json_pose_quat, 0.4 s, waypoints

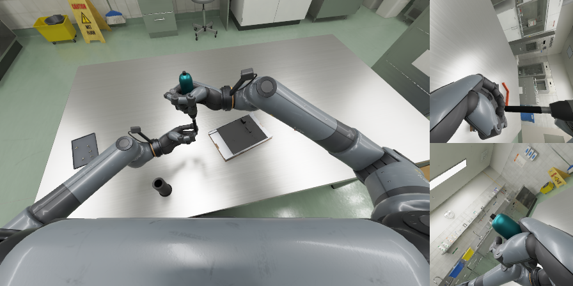R 387 110 318, -68 74 1, 74 68 0, 0, tips 38 58 105, 24 37 69, 6 36 69, -12 33 64. L 428 58 144, -8 -97 24, -85 19 49, 0, tips 18 -41 107, 24 -53 109, 6 -45 66, -13 -42 58. Base. Head 0 60. Camera 117 0 611, 50 0 -87, 0 -100 0
{"right": {"position": [0.387, 0.110, 0.318], "rotation": [0.650, -0.283, -0.645, -0.287], "gripper": 0.000, "thumb": [0.038, 0.058, 0.105], "index": [0.024, 0.037, 0.069], "middle": [0.006, 0.036, 0.069], "ring": [-0.012, 0.033, 0.064]}, "left": {"position": [0.428, 0.058, 0.144], "rotation": [0.699, 0.522, -0.328, 0.362], "gripper": 0.000, "thumb": [0.018, -0.041, 0.107], "index": [0.024, -0.053, 0.109], "middle": [0.006, -0.045, 0.066], "ring": [-0.013, -0.042, 0.058]}, "base": [0.000, 0.000, 0.000], "head": [-0.002, 1.046]}

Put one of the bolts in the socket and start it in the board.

{"right": {"position": [0.386, 0.110, 0.319], "rotation": [0.649, -0.282, -0.646, -0.287], "thumb": [0.037, 0.061, 0.104], "index": [0.025, 0.047, 0.057], "middle": [0.006, 0.044, 0.058], "ring": [-0.013, 0.042, 0.054]}, "left": {"position": [0.427, 0.059, 0.144], "rotation": [0.666, 0.560, -0.352, 0.344], "thumb": [0.019, -0.044, 0.106], "index": [0.025, -0.050, 0.107]}, "head": [-0.004, 1.046]}
